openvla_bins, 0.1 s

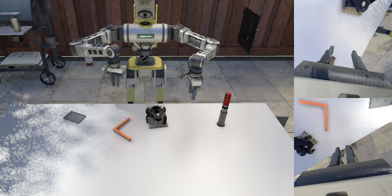R -183 -80 1350, -1 82 58, -95 -19 26, 18. L 250 -19 1285, -1 81 59, -8 -59 81, 56. Base. Camera 1685, 1 -82 -58

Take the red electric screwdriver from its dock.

128 128 128 128 128 128 41 147 125 124 128 128 128 130 128 128 128
